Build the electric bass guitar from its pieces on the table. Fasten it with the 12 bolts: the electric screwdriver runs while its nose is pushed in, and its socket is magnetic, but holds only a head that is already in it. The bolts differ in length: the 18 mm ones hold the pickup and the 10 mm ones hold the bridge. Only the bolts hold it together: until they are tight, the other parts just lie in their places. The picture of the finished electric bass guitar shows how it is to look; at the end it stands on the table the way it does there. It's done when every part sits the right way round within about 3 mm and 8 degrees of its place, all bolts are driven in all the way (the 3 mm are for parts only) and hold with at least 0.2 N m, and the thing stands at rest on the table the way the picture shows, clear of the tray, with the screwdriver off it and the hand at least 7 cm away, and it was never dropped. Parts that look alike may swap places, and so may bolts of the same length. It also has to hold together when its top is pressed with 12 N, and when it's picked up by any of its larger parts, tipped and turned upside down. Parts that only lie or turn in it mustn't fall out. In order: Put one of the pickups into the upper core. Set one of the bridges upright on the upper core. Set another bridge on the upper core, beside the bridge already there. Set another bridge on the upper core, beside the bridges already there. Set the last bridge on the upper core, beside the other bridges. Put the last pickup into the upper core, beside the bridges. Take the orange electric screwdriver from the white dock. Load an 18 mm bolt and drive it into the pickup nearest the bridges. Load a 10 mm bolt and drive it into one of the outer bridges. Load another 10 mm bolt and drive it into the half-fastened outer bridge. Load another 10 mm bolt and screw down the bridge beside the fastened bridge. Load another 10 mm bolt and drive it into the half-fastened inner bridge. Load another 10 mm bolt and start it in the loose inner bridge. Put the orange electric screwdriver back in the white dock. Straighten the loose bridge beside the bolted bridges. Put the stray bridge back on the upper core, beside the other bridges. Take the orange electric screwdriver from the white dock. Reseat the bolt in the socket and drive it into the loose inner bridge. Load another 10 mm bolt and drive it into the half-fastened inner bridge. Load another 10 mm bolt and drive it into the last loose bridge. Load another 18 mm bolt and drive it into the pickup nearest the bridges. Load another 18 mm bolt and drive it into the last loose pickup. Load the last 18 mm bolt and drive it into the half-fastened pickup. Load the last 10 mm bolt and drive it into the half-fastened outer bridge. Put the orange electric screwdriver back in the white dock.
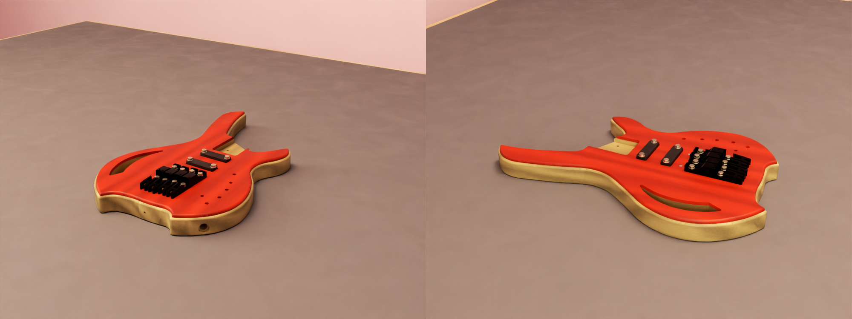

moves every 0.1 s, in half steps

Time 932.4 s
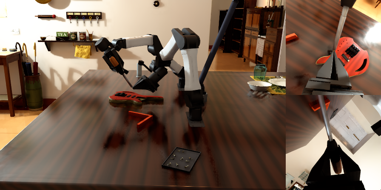C517 R474582616528518406584448515029 L490611626430568478467496594001

hold
hold
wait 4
R503494499
R499494497497498501500
R486494495497502505500
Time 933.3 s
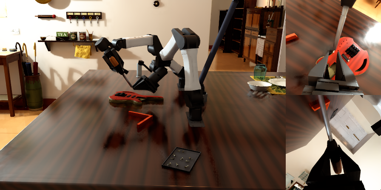C517 R473582616528518406584448515029 L490611626430568478467496594024

R473492493496506512500
R460484499493516524500
R451474507491528538500
R451468525490540546500
R449452538489548558500
